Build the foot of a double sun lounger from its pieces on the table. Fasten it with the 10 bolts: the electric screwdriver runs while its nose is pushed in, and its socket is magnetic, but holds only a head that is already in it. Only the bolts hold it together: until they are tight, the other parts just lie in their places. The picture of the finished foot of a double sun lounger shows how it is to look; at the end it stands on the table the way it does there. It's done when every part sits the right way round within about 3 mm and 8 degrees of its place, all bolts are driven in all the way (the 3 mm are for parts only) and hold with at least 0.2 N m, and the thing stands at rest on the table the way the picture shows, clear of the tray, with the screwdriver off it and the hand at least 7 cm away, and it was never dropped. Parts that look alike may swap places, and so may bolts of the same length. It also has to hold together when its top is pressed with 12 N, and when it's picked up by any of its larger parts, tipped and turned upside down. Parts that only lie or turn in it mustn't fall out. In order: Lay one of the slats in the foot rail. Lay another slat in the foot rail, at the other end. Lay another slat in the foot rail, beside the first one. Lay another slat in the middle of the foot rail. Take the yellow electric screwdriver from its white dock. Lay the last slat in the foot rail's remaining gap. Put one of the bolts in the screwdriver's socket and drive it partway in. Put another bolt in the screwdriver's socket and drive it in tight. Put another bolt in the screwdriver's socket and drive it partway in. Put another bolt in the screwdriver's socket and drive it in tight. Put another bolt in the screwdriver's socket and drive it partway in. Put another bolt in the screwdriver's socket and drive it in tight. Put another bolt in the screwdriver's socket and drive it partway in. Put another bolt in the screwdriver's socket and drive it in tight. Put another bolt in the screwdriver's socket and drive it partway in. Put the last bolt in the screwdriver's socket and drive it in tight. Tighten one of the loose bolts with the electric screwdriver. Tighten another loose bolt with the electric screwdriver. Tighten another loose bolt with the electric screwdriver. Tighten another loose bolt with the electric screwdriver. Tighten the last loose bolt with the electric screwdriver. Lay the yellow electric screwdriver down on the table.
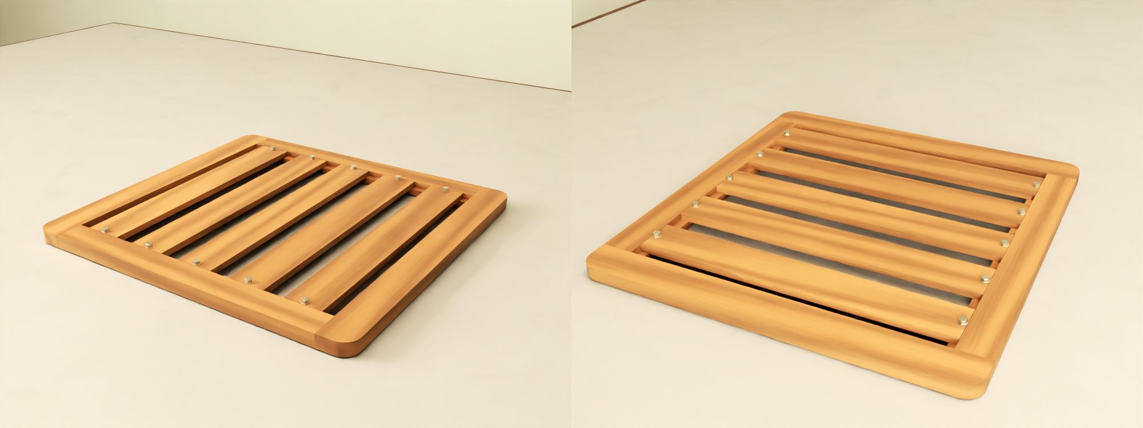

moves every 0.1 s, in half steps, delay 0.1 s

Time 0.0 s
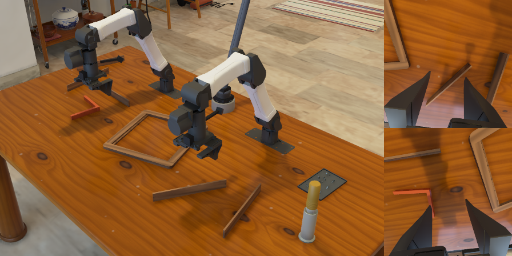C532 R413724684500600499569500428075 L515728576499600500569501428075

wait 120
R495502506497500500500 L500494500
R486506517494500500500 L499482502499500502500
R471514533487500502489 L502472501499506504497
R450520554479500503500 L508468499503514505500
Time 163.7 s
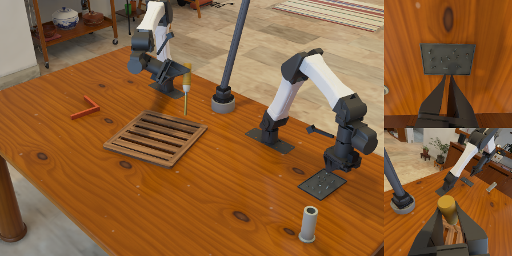C532 R502690662589536472491454412031 L620736564506600495591497542011

L500524494504578495500
L501524493502580494500
L501524490502582494500
L501524487504582495500
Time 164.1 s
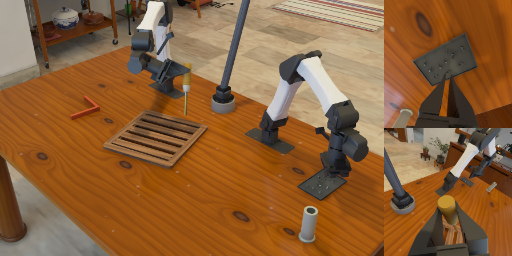C532 R502690662589536472491454412031 L620741564505600494600494493011

L500524484504582495500
L500522484504578495500
L499520486503570497500
L498514487500552497500
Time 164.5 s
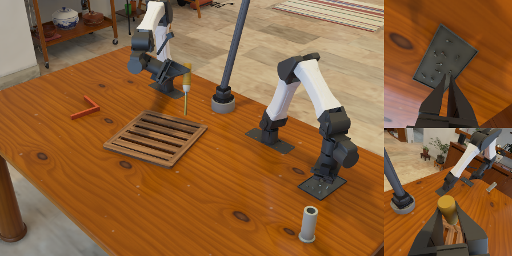C532 R502690662589536472491454412031 L620746561505600494580493440011

L498508490500534497500
hold
hold
hold
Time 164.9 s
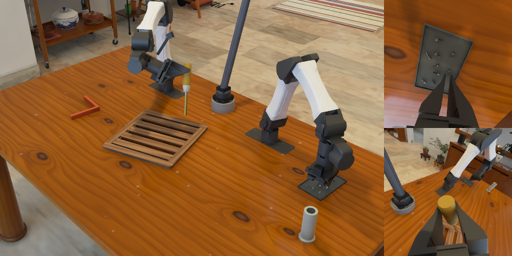C532 R502690662589536472491454412031 L619747560505600494570492429011

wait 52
L502504494498498499500
L504512493500494500500
L505518494500494500500
L503520497500496500500
L503516497
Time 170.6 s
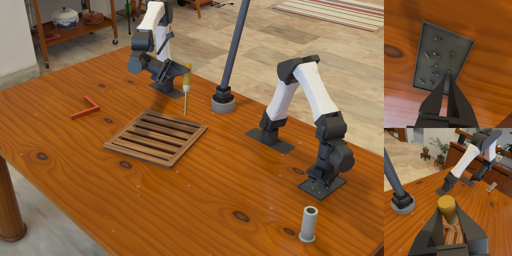C532 R502690662589536472491454412031 L620749559505600494572492431011

L503512500
hold
L500504500500498500489
hold
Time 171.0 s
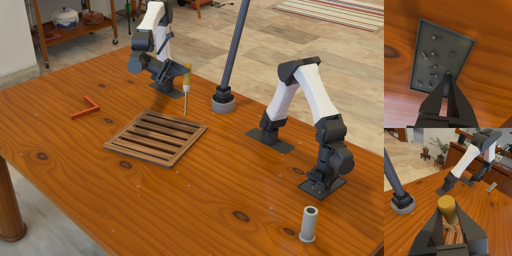C532 R502690662589536472491454412031 L620751559505600494572492431009

hold
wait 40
L500500500
L500492500
L497478500
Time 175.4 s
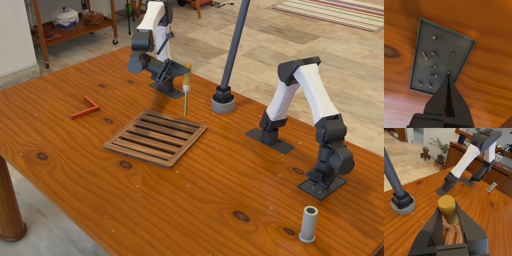C532 R502690662589536472491454412031 L620751559505600494572492431001

L491460498
L476452495497496503500
L451458492495492509500
L423476488495488514500
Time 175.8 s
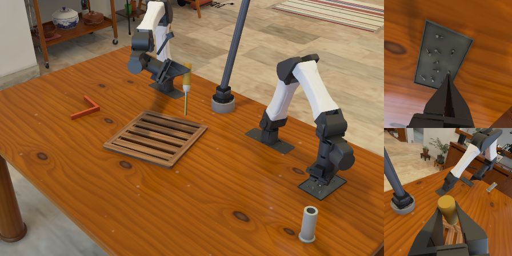C532 R502690662589536472491454412031 L617744558504600493573493432001

L398498486494484519500
L380512486496480523500
L372512492497478524500
L371510496502478525500
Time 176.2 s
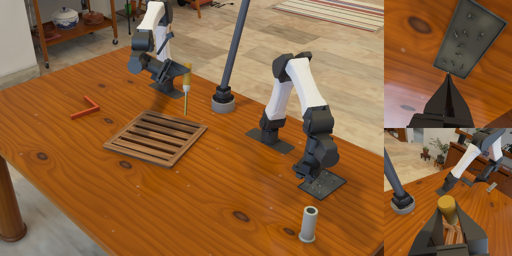C532 R502690662589536472491454412031 L598744556492599490581501441001

L371510502505480525500
L370510509506480524500
L368508523509480524500
L372504534512480526500
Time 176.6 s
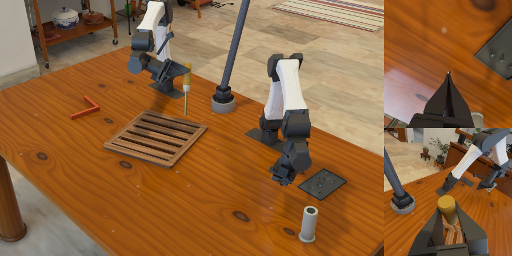C532 R502690662589536472491454412031 L573746557478597492587515452001

L377502544515482526500
L381500548517482523500
L386498552521482521500
L390498556524482521500
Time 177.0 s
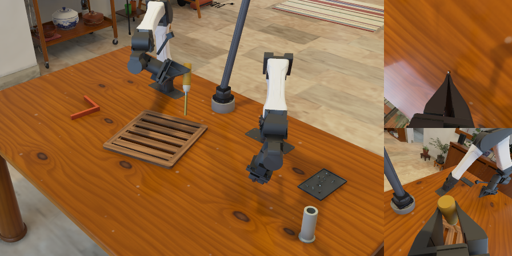C532 R502690662589536472491454412031 L553746564466594497588531464001

L389496563527482521500
L391494570530482518500
L393490577532484518500
L398486584535486515500
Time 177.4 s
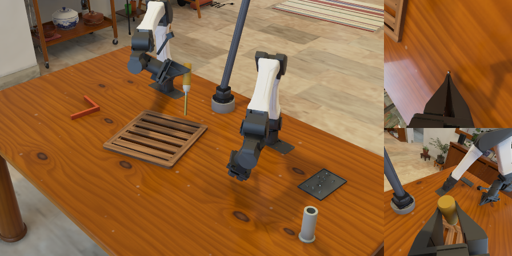C532 R502690662589536472491454412031 L530746578453588510586548483001

L406480590538486512500
L416476596540486509500
L423476603544488504500
L431478607547490501500
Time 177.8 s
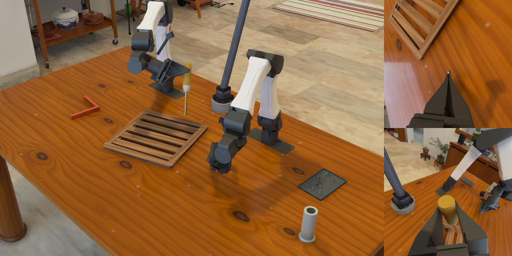C532 R502690662589536472491454412031 L513742595446580526583555504001

L444480607547492498500
L456480599542492497500
L471482579532496496500
L482486551521498497500
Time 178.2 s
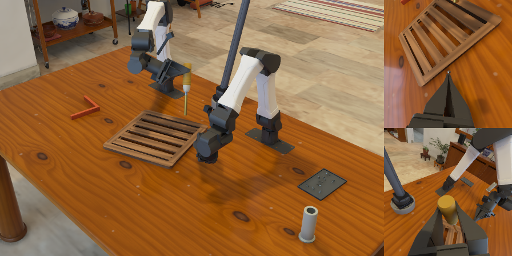C532 R502690662589536472491454412031 L504739612445572543583551522001

L493492526
L496496510
hold
hold
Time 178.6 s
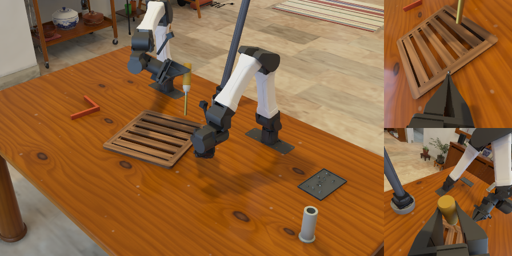C532 R502690662589536472491454412031 L502738618446569549584547527001

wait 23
R505484494
R510488482497500495500
R516490461495500496500
R526492440491502498500
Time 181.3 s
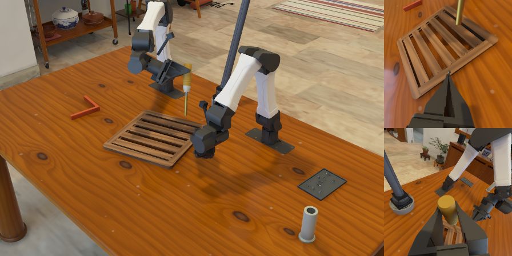C532 R503690661589536472491454412031 L502738618446569549584547527001

R531496428490502496500
R531498428491502495500
R524502442
R515506455494500495500
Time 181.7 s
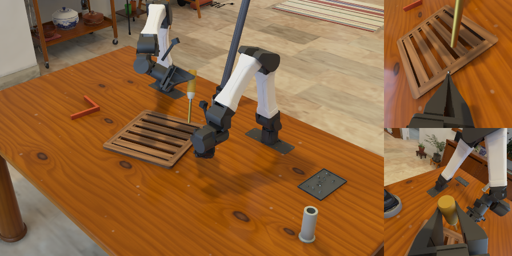C532 R508692647588536468489451414031 L502738618446569549584547527001

R508506470
R503502481
R501498490
hold
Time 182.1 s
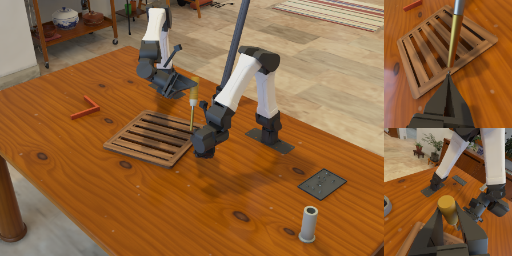C532 R509695642588536467488451414031 L502738618446569549584547527001

hold
hold
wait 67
R500490500491496495500
R497494503488494492500
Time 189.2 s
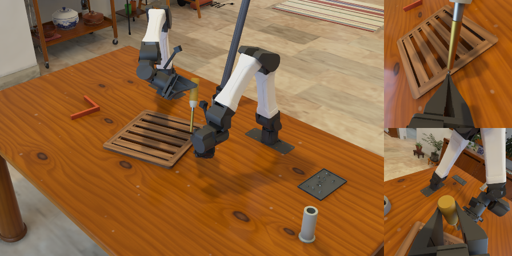C532 R509695641587535467488451414031 L502738618446569549584547527001

R497498503487492491500
R498496499 L499496502
R500494494491496495500 L499494504503500503500
R501494496494498498500 L498492506506500502500
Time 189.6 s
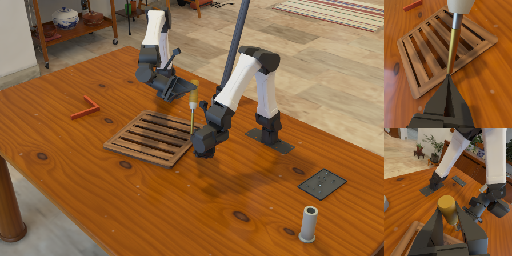C532 R508697641588533467488448415031 L502738619446568549584547527001

R500496497494500498500 L498490506507500504500
R498500499496500499500 L498486506
R499506502500502500500 L496484507509500505500
R497510500503502503500 L495482509
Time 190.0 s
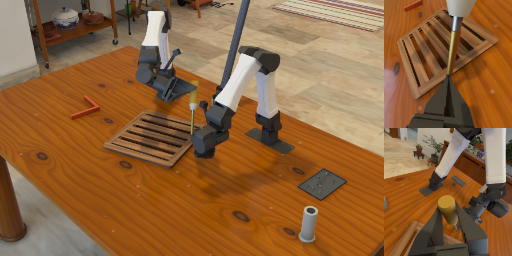C532 R508697641589533467488448416031 L502738619446568549584547527001

R494518510495500503500 L496482510
R488532529479492503500
R480544544463486503500
R477550544455484503500 L499484513512500505500
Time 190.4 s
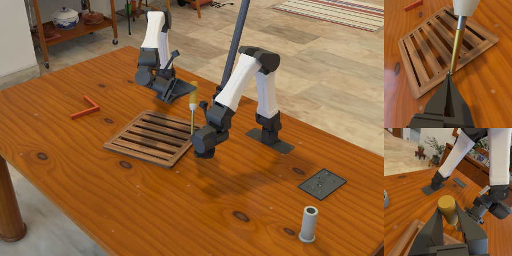C532 R506702646590530469492439421031 L502737619445568549583548527001

R477542541449482503500
R482532542449480498500 L502492507506500500500
R487518534457482494500 L502496504
R494504522
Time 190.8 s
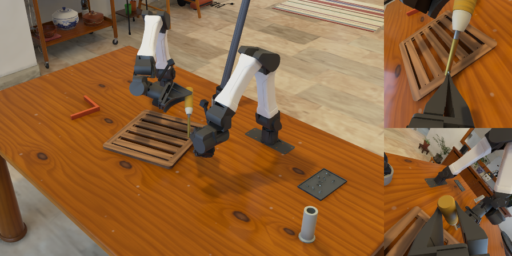C532 R503711652592525469501421438031 L502736620445566551583548528001

hold
hold
R502486504494496492500
hold
hold
